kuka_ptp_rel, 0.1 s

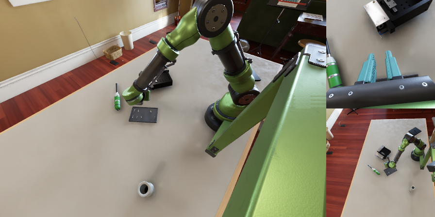R joints -37 36 10 105 -80 74 -62, 393 183 73, 45 -53 -72, -79 -61 -5, 24. Camera 28 444 537, 38 -45 -81, -76 -65 0

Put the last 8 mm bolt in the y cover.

PTP_REL {A1 -4.38, A2 2.65, A3 -0.99, A4 -1.74, A5 -2.15, A6 4.82, A7 0.66}
